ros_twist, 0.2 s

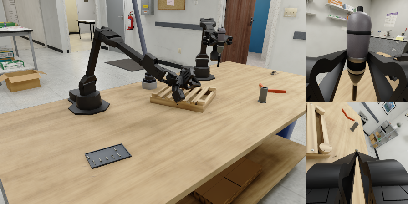R 526 -125 173, 33 88 -34, 73 0 68, 2. L 506 42 355, 72 -69 3, -69 -72 0, 35. Camera 1199 -960 512, -71 59 -37, 64 77 0

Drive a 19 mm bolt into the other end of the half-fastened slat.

right_twist: {linear: {x: -0.037, y: 0.209, z: 0.042}, angular: {x: 0.71, y: 0.71, z: -0.39}}
right_gripper: {position: 0.000}
left_twist: {linear: {x: 0.000, y: 0.000, z: -0.002}, angular: {x: 0.00, y: 0.00, z: 0.00}}
left_gripper: {position: 0.025}
